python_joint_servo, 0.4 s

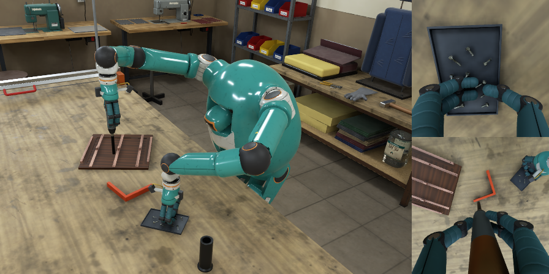R joints 115 42 -65 70 97 -105 -29, 561 -76 300, 0 1 -100, 9 100 0, 20, tips 0 -19 144, 12 17 145, -12 18 145. L joints 88 61 -86 106 -100 69 -75, 459 187 2, 0 0 -100, -79 -61 0, 6, tips 0 12 129, 12 -11 130, -12 -11 130. Torso joints 434. Base. Camera 950 1110 890, -49 -73 -47, -84 54 5
right.servo_j([2.012, 0.729, -1.141, 1.229, 1.696, -1.824, -0.503])
right.gripper.move(0.020)
right.move_thumb(0.000, -0.019, 0.144)
right.move_index(0.012, 0.017, 0.145)
right.move_middle(-0.012, 0.018, 0.145)
left.servo_j([1.544, 1.060, -1.503, 1.847, -1.751, 1.207, -1.317])
left.gripper.move(0.006)
left.move_thumb(0.000, 0.012, 0.129)
left.move_index(0.012, -0.011, 0.130)
left.move_middle(-0.012, -0.011, 0.130)
torso.move(0.434)
base.move(0.000, 0.000, 0.000)

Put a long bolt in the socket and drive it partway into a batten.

right.servo_j([2.013, 0.729, -1.140, 1.229, 1.696, -1.826, -0.503])
right.gripper.move(0.005)
right.move_thumb(0.000, 0.009, 0.129)
right.move_index(0.012, -0.003, 0.137)
right.move_middle(-0.012, -0.005, 0.135)
left.servo_j([1.545, 1.060, -1.502, 1.846, -1.747, 1.210, -1.319])
left.gripper.move(0.007)
left.move_thumb(0.000, 0.013, 0.130)
left.move_index(0.012, -0.012, 0.131)
left.move_middle(-0.012, -0.011, 0.131)
